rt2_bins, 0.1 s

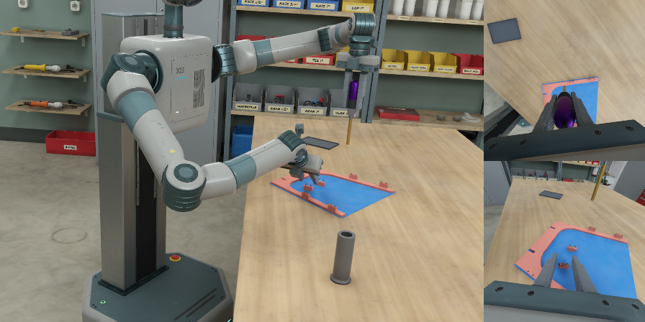R 522 119 44, -10 78 -62, 99 12 0, 37. L 563 315 258, 1 1 -100, 100 -6 0, 34. Base. Camera 1167 -1331 632, -50 80 -33, 84 54 6

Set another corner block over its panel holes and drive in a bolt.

0 128 128 124 128 128 128 160 128 128 128 128 128 128 255 128 128 128
